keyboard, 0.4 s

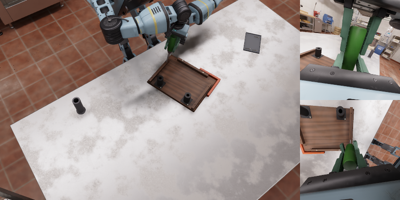R 122 988 884, -10 99 3, -92 -11 37, 33. L 112 1022 869, -38 -1 -92, -92 -11 38, 33. Base. Camera 1961, 1 88 48, 100 -1 0

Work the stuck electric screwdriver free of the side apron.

R> d2 s1 j1 x33 L> d2 f1 s1 j1 x33
